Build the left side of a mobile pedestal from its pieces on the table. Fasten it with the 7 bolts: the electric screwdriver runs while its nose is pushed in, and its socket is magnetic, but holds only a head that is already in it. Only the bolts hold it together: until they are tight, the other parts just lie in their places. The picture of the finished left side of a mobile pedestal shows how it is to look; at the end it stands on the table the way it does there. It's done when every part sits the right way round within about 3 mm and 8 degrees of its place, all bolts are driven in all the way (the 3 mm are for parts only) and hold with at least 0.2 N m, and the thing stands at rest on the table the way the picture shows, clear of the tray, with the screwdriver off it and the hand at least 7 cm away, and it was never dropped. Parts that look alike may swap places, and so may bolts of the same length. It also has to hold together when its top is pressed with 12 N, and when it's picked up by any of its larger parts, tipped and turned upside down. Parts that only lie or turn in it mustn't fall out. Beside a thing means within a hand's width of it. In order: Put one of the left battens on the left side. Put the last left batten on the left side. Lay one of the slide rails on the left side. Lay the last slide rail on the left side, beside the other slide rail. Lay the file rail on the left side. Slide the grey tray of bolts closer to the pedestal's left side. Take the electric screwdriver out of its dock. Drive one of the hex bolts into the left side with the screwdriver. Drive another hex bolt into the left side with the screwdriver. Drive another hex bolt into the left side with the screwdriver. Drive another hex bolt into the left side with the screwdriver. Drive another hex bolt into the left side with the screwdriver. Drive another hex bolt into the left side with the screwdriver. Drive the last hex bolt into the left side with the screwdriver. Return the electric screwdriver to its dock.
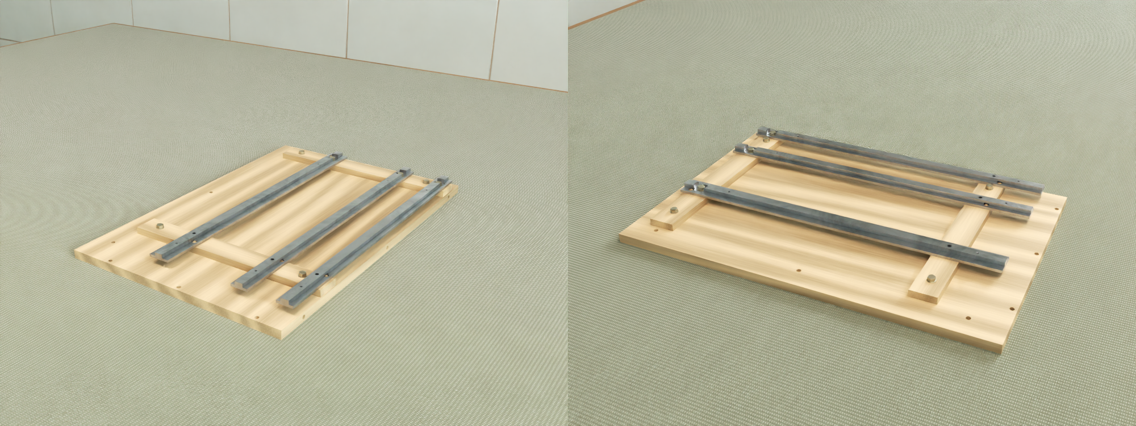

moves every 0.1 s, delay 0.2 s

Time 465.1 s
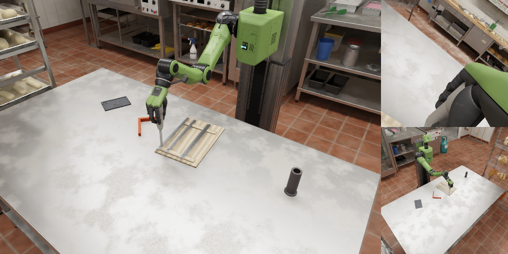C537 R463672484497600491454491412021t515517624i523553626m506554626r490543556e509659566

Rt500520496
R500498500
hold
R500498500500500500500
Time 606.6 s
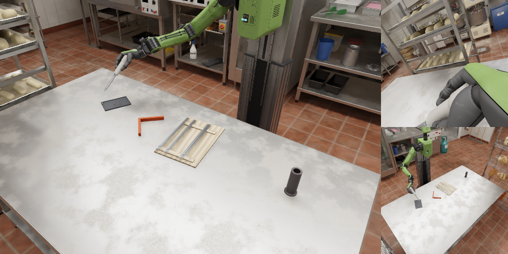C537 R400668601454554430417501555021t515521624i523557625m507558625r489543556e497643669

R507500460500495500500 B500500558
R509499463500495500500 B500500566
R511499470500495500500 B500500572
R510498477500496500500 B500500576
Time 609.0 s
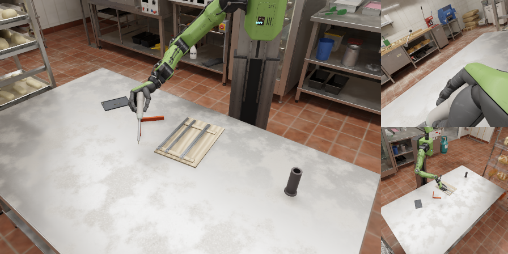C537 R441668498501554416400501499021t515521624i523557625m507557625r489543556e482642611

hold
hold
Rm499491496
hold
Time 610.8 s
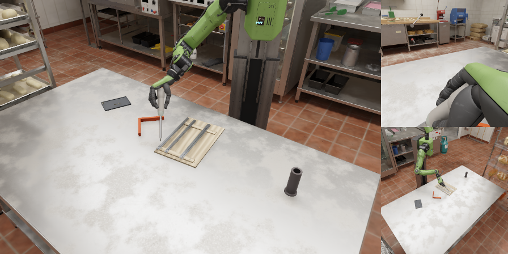C537 R465670511498585448402488483021t515521624i523557625m506557625r489543556e488647614

R528498518517492503500
R527497518517492502500
R526497519517491502500
R524496520516491501500
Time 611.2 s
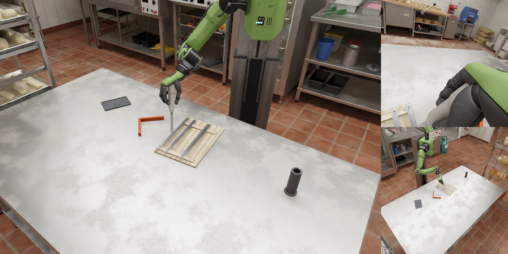C537 R476670520498595470405488471021t515521624i523557625m506557625r489543556e493652612

R520496518514492501500
R516496515511493501500
R513498511508494500500
R509499508506496500500
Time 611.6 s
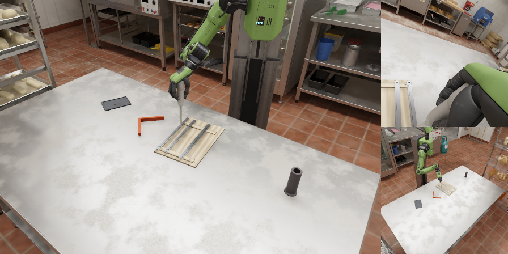C537 R485669529498599490410494458021t515521624i523557625m506557625r489543556e497654611

R506499506505497500500
R505500505504498500500
R504503504503498500500
R503505504503498499500
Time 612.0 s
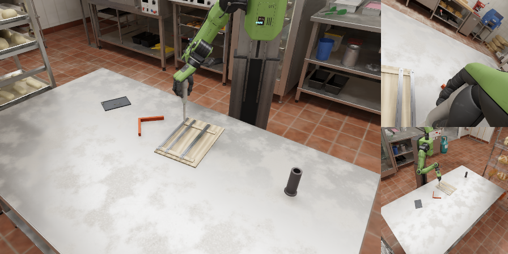C537 R488669533498600498412497452021t515521624i523557625m506558625r489543556e499655610

R502504503
hold
hold
hold
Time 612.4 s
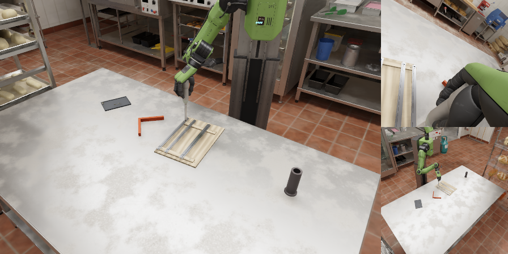C537 R489670534498600502413499450021t515521624i523557625m506558625r489543556e499656611

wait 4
Rm500490495
R501499500
R501501499500499500500
R501504499500498500500m499491495
R501504499
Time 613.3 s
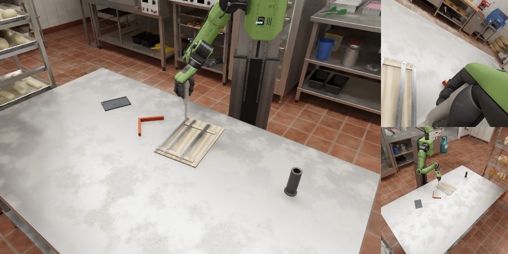C537 R489670534498600502413499450021t516521624i523557625m507558625r489543556e500656611

R501503500
hold
R500501500
R501501500500499500500
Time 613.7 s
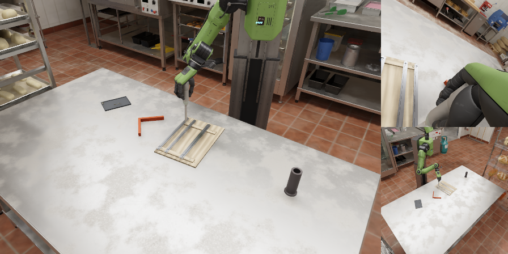C537 R489672534498600502414499449021t516521624i523557625m506558625r489543556e500656612

R501502500
Rt500519495
hold
Rt500519496
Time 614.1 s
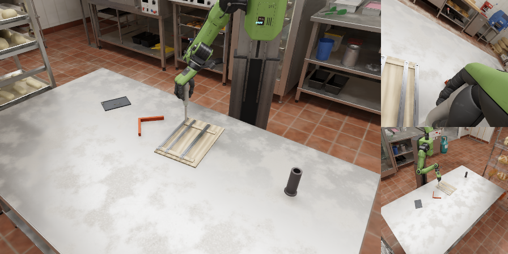C537 R489673534498600501415499448021t515521624i523557625m506558625r489543556e500656613

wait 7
R501500502
R501500503
R501500503i498492497
R501500503501501500500
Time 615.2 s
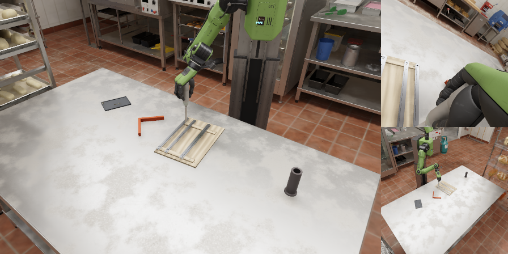C537 R489673534498600501415499448021t515521624i524557625m506558625r489543556e500656613

R501499503
hold
hold
hold
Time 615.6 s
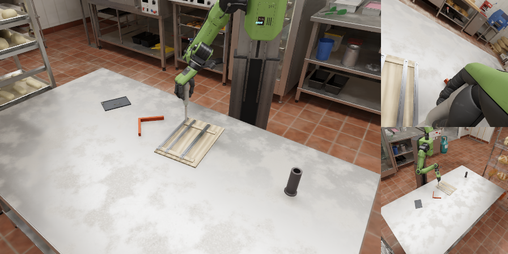C537 R489673535498600502414499449021t516522624i523558625m506558625r489543556e500656614

R501499499
R501499498
R500499497501499500500
R500500497
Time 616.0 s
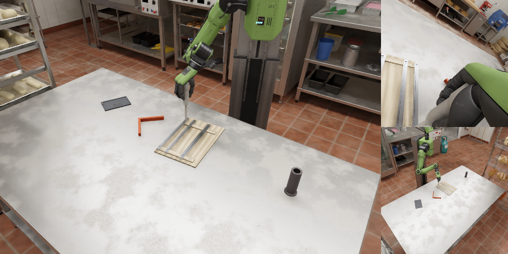C537 R489673535498600502414499449021t516522624i523558625m506558625r489543556e500656614

hold
R501499499
hold
hold
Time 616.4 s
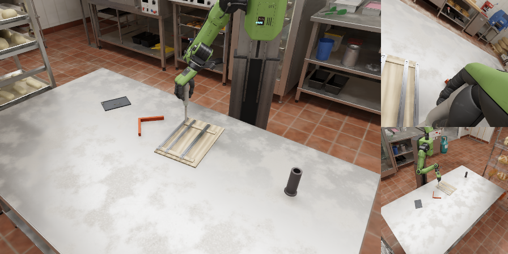C537 R489673534498600502415500448021t515521624i523557625m506558625r489543556e500656613

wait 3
Rt499518496
hold
hold
R501500500
R501501500500499500500
R501503500
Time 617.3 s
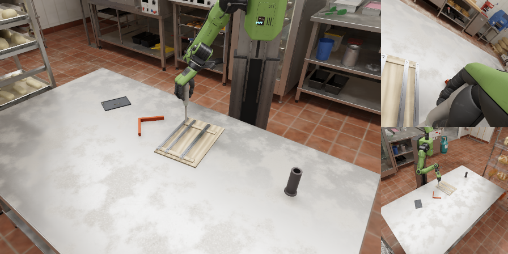C537 R489673534498600502415500448021t515521624i523557625m506558625r489543556e500656613

R501504501500499500500
R501504500500499500500
R501503500500499500500
R501504500m499490496
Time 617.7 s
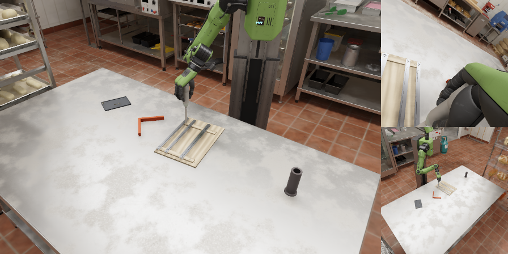C537 R489675534498600502415500447021t515521624i523557625m506558625r489543556e500656614

R500504500
hold
Ri499492497
hold
hold
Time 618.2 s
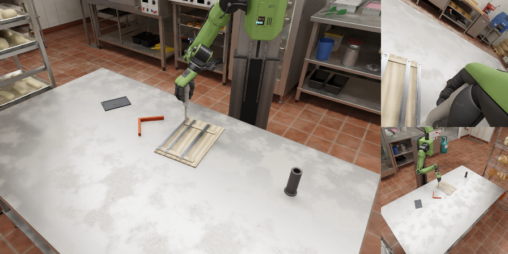C537 R489675534498600502416499446021t515521624i523557625m506558625r489543556e501656615

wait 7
Rt500515497i499495498m500493497
R500504501500499500500t500512498i499496499m500494498
R500505501t499510498m500495498
R500505500t499509498i499496499m500496498
R500506500501499499500t500508498i500497499
R500507500t500508499
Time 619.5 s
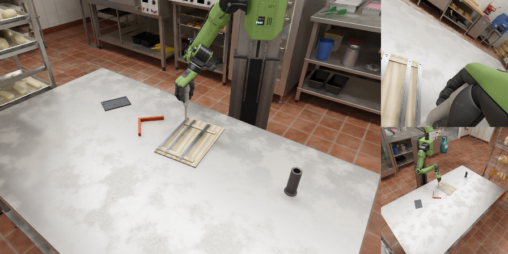C537 R489676534498600501416499445022t515521624i523557625m506558625r489543556e501656615

R499508501t500507499
R499509501
R499509501501499499500i499498499m500496499
R499509501t500506499m500497499r500500501
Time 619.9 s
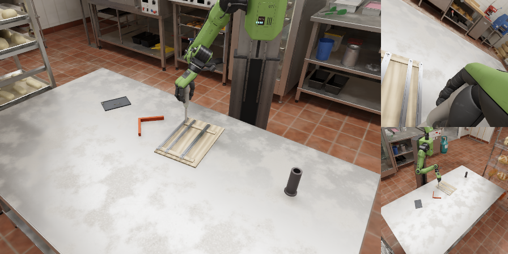C537 R489676534498600501417499444022t514520624i524557625m506558625r489543555e501656615

R499509501t501507499
hold
R498509501
hold
